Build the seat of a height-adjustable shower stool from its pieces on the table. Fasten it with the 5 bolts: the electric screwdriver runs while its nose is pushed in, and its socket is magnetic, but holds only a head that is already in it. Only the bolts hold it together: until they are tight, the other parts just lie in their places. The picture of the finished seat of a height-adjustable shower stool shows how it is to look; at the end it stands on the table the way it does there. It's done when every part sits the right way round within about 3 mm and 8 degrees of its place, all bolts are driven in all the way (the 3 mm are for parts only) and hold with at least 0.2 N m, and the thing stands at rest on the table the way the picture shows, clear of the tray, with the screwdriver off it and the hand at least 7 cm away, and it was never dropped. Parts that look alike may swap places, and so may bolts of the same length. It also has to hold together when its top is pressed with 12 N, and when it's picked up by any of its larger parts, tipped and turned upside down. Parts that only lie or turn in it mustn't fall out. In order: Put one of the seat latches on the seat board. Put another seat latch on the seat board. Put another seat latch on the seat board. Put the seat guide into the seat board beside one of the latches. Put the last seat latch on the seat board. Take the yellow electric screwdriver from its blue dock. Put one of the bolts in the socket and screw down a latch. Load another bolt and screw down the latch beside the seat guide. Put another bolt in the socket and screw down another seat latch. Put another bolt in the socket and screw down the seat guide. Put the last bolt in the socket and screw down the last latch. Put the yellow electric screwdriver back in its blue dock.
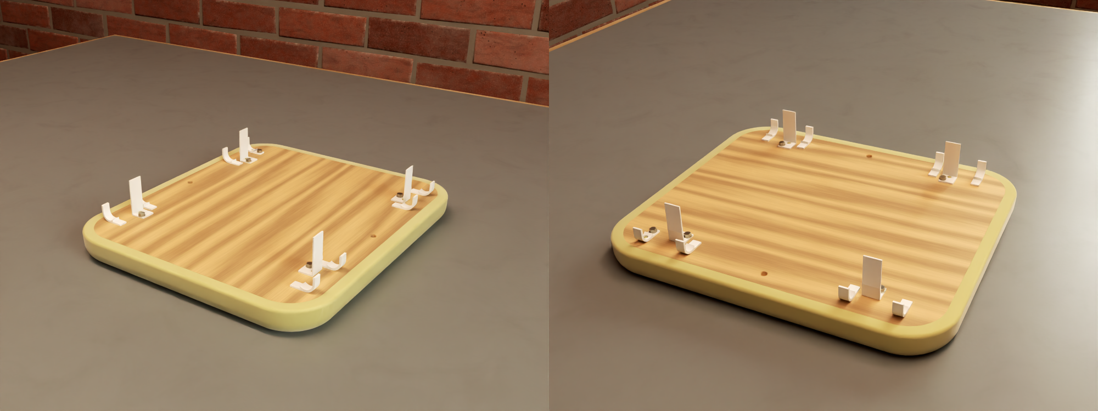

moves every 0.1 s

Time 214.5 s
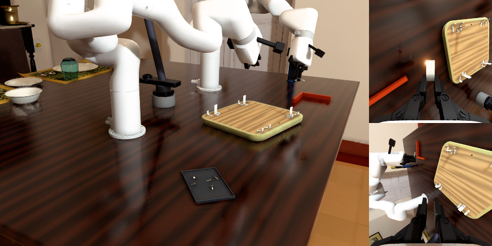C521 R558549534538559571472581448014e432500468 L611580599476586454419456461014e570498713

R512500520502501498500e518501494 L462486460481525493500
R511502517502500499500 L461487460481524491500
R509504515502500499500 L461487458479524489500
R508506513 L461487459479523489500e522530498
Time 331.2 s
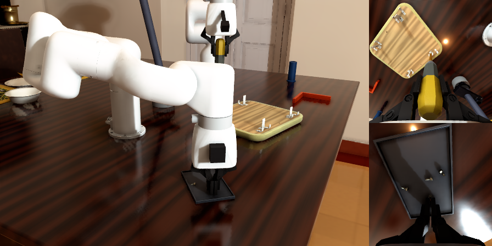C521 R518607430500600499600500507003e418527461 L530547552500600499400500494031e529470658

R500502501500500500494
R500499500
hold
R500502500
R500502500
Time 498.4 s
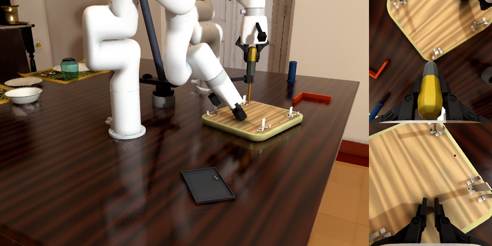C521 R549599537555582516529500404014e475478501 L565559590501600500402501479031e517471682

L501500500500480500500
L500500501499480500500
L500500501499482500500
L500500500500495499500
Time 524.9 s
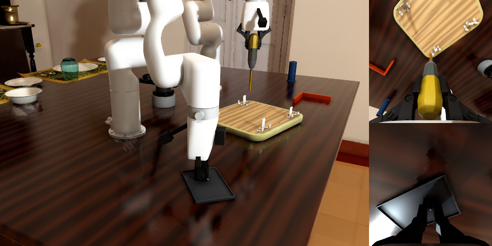C521 R512606446500600500522500598011e466474504 L565547590501600500401501488031e516472684

R500498500
R502495500
R506493499
R511494498
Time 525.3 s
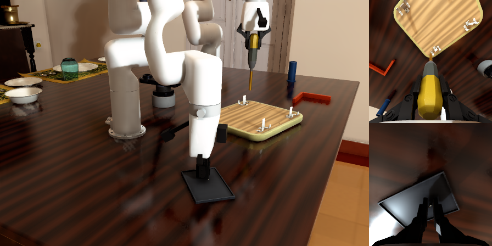C521 R514604445500600500522500598011e466474505 L565547590501600500401501488031e516472684

R515495497
R515497497
R512498497
R506499498
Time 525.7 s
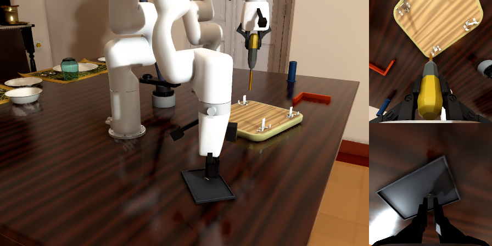C521 R519603444500600500522500598011e467475504 L565547590501600500401501488031e516472684

hold
R501500500
hold
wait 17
R499500499500505500500
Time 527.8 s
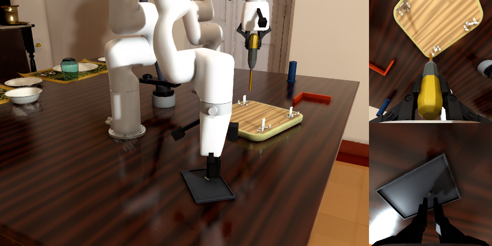C521 R519603444500600500522500598011e468475503 L565547590501600500401501488031e516472684

R499501498500510500500
R499502498500516500500
R499504498500518500500
R498505498500514500500
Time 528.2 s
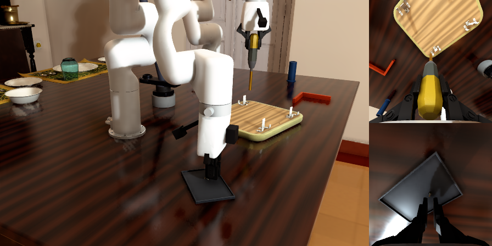C521 R519604443500600500541500591011e468475503 L565547590501600500401501488031e516472684

R498506499500507500500
R500503500499503500500
hold
R500500500500500500500
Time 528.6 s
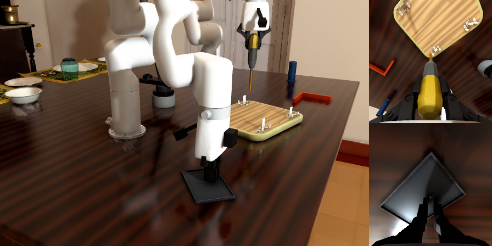C521 R519606443500600500548500588011e469475502 L565547590501600500401501488031e516472684

R500500500
hold
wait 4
R500501500
R500502500
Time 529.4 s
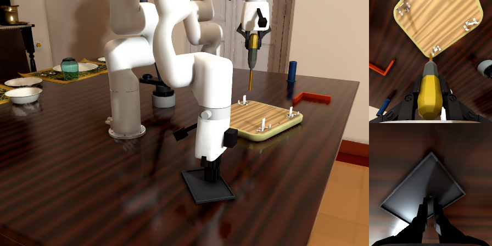C521 R519606443500600500548500588011e469476502 L565547590501600500401501488031e516472684

R500503500
hold
R500502500
hold
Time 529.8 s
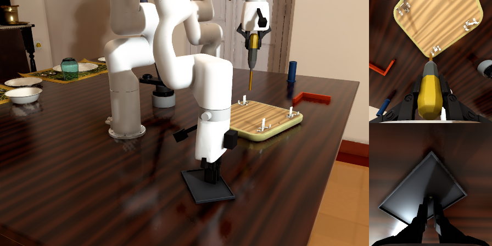C521 R519606443500600500548500588011e470476501 L565547590501600499401501488031e516472684

R500502500
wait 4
R500502500500500500494
R500502500500500500494
R500502500500500500494
R500502500500500500492
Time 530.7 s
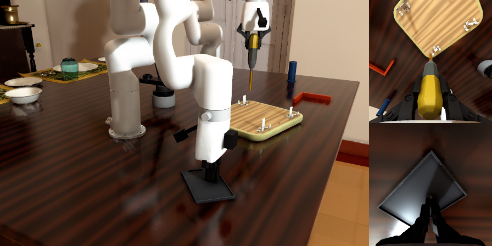C521 R519607443500600500548500588003e470476501 L565547590501600499401501488031e516472684

R499499500
hold
R500502500
R500502500
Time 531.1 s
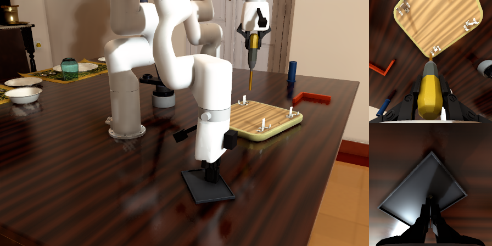C521 R519607443500600500548500588002e470476501 L565547590501600499401501488031e516472684

R500501500
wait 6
R500498500 L500498499
R500492500 L500496496
R501483501500499500500 L500493492
R501476502501496499500 L499491488
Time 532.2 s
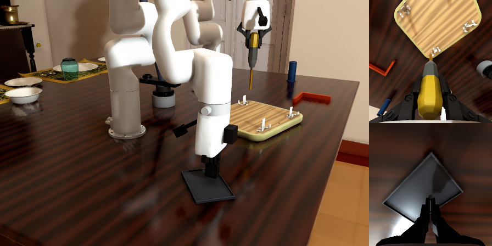C521 R519602443500600500546500589002e468475504 L565545587501600500401500488031e517471683

R504476507502490497500 L499489485
R506480512503483496500 L499487483
R508488518504475494500 L499486483
R509492520504471492500 L498486483
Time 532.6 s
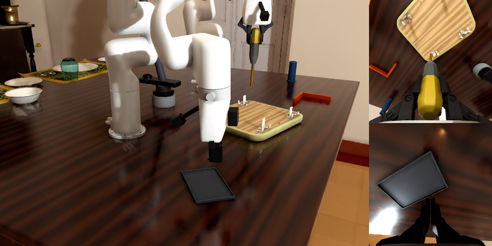C521 R521595449507600506519493598002e463472510 L565540580501600500401501488031e520470678

R511495523504468491500 L498487483
R513495523504467490500 L499487483
R511497522503467489500 L499487483
R510497522502468488500 L499486483
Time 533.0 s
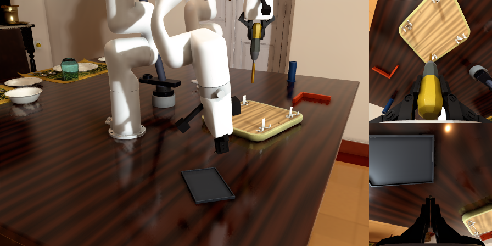C521 R526593458517597516470489595002e462471513 L564535573500600500401500488031e524470673

R511496524501467487500 L499486483
R512495523501468486500 L500487484
R512496523500469486500 L500488484500499500500
R511496523499469484500 L499488483500497500500
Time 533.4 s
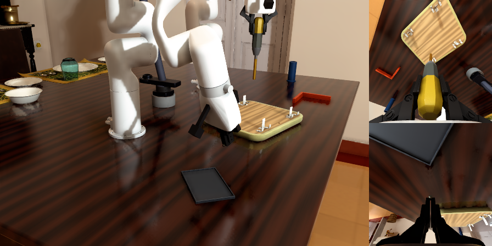C521 R531591469526593527429499571002e461471515 L564530566501600500401501487031e527470667

R511495523498469483500 L499492485500493500500
R511495522497470483500 L499495486499490500500
R512496523496471483500 L500497487499488500500
R512496523495471481500 L499496487500487500500
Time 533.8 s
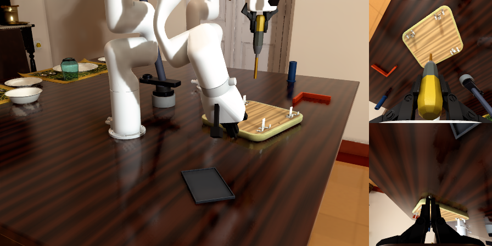C521 R536589478535586536409523534002e460470517 L564528560501600499404500472031e530470662

R511496523495471480500 L499498488500486500500
R511495522495472480500 L499498488500486500500
R511495522494473480500 L500497487500486500500
R511495522493475479500 L500498487500486500500
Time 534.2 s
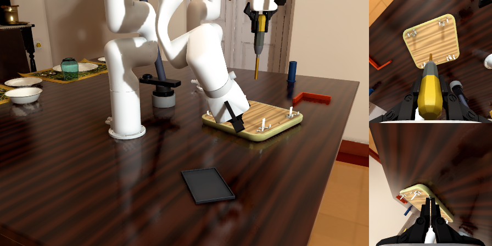C521 R540587488543578545414551493002e460470518 L564527555500600500412500452031e533471657

R510496523492475478500 L499498487500485500500
R510496522492476477500 L499498488500485500500
R511495522491476476500 L499497488500486500500
R511496523490477476500 L499497487499486500500
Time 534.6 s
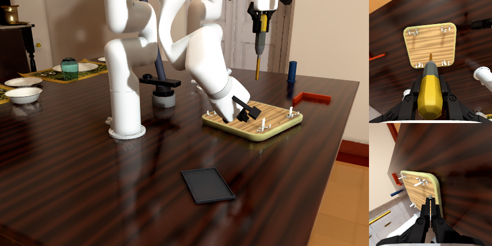C521 R545585497551568553444573459002e460470519 L563527550500600500425500434031e536472652

R510496523490478475500 L499498487500486500500
R510495523490479474500 L499498487500486500500
R510495522489480474500 L500498488500486500500
R511495523488480474500 L499497487499486500500
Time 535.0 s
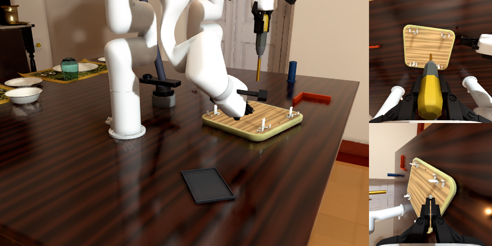C521 R549583507557557560489577437002e461470518 L563526544500600500440500420031e538474647

R510496523488482473500 L499497487500486500500
R511495522487483472500 L499498487500486500500
R511495522487485472500 L500498488500486500500
R512494522486485471500 L499497487500485500500
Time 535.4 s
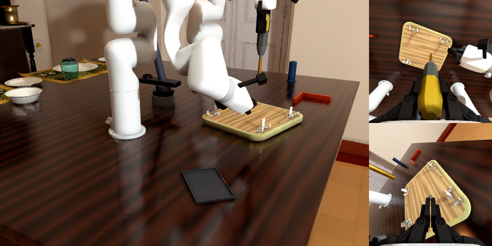C521 R554581517562544565534559427002e463471517 L563526539500600500458500409031e540476642

R510495523486486472500 L499498488500486500500
R511495523486487471500 L499498488500487500500
R511495522486489472500 L500498490500490500500
R510495520486490472500 L499499493500493500500
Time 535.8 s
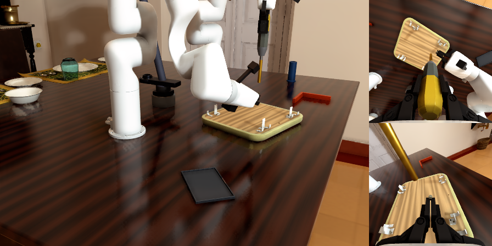C521 R558579526566531569565522428002e467472514 L562525534500600501474501403031e542479636

R508496517489492478500 L500498497500496499500
R505498512493495484500
R503499506496497491500
R501499502498499496500
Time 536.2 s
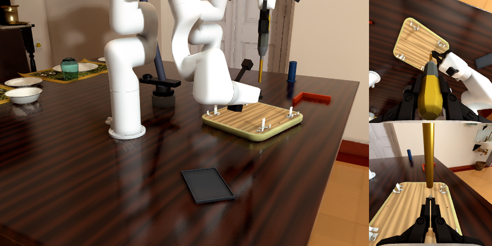C521 R560578531566524571573501431002e470473512 L562525534500600501477501403031e542480635

hold
hold
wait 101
L500501499
L500505499
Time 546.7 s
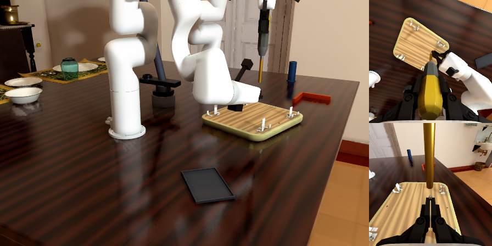C521 R560578530567524571573501431002e470473513 L562525534500600500477500403031e542480635

L500509499
L500509499
L500506499
L500504500
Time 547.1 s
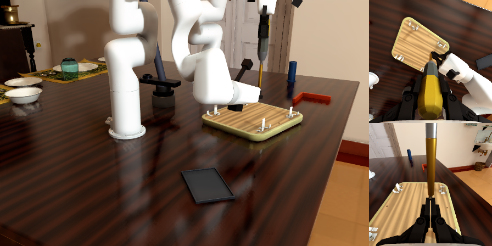C521 R560578530567524571573501431002e470473513 L562529533500600501477501403031e542479635

L500503501
L500501500
hold
L500500500
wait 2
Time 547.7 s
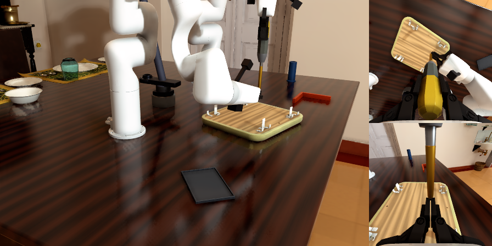C521 R560578531567524571573501431002e470473513 L562530533500600501477501403031e542479636

hold
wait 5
L500500500500506500500
L500500499500518500500
L500500499500527500500
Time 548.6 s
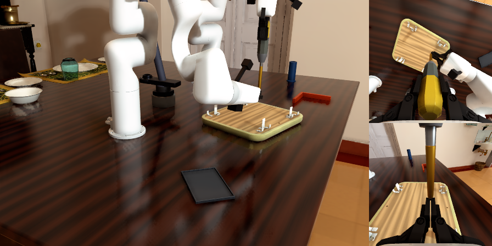C521 R560578530567524570573501431002e470473513 L562530533500600501465501406031e542479636

L500500500500531500500
L500500500499531501500
L500500500499531500500
L499499500500531500500
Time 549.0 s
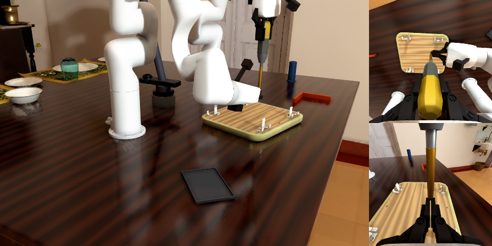C521 R560578530567524570573501431002e470473513 L563531533500600500428501431031e543479636

L499498500500531500500
L501499500499530501500
L500499500499530501500
L500498500500530500500
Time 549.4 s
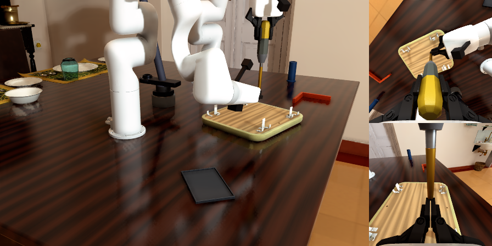C521 R560578530567524570573501431002e470473513 L563531533500600500405500469031e544479637

L499499500500532500500
L500499500499530501500
L500499500499530501500
L499499499500521500500
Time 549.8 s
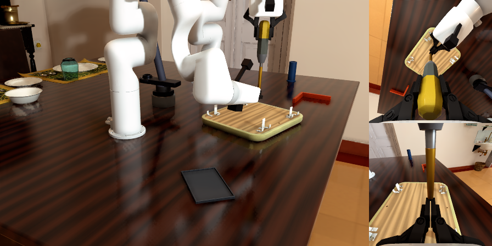C521 R560578530567524571573501431002e470473513 L563531534500600499401500514031e544479638

L499499499500506500500
L500499499500497501500
L500499500499497501500
hold
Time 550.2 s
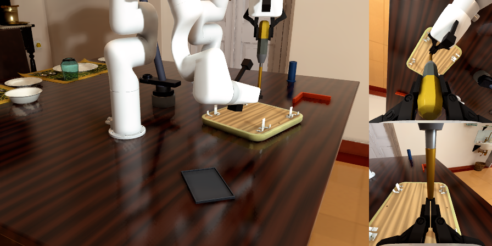C521 R560578530567524571573501431002e470473513 L563531533501600500402501518031e544479637

hold
L500499499
hold
hold
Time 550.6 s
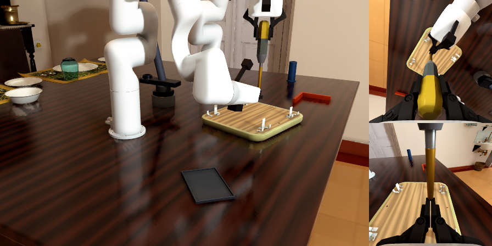C521 R560578530567524571573501431002e470473513 L563531533501600500402501518031e544479637

hold
hold
R500500500500500500514
R500500500500500500508
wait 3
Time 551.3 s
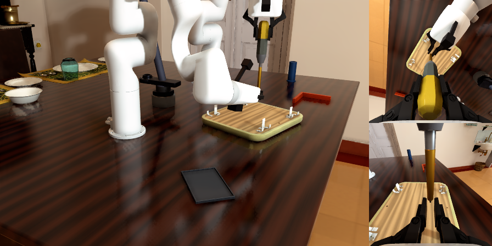C521 R560578530567524571573501431014e470473513 L562531533500600499402500518031e544479638

hold
hold
hold
hold
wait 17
